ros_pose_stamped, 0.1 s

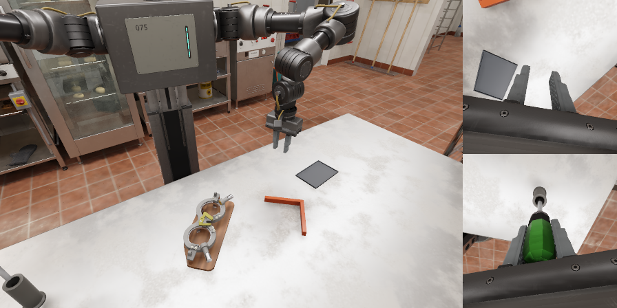R 583 -478 261, 1 0 -100, 59 -81 0, 33. L 427 299 153, 0 0 -100, -86 -50 0, 30. Base. Camera 1018 -119 642, -75 29 -59, 38 93 -2
right_pose: {position: {x: 0.5825, y: -0.4777, z: 0.2612}, orientation: {x: 0.950, y: 0.312, z: 0.005, w: 0.001}}
right_gripper: {position: 0.0328}
left_pose: {position: {x: 0.4271, y: 0.2990, z: 0.1529}, orientation: {x: 0.867, y: -0.498, z: -0.002, w: 0.000}}
left_gripper: {position: 0.0300}
base: {forward: 0.0000, left: 0.0000, turn_left: 0.000}

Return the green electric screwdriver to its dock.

right_pose: {position: {x: 0.5821, y: -0.4767, z: 0.2414}, orientation: {x: 0.950, y: 0.312, z: 0.005, w: 0.000}}
right_gripper: {position: 0.0012}
left_pose: {position: {x: 0.4270, y: 0.2992, z: 0.1529}, orientation: {x: 0.867, y: -0.498, z: -0.002, w: 0.000}}
base: {forward: -0.0001, left: 0.0001, turn_left: 0.000}
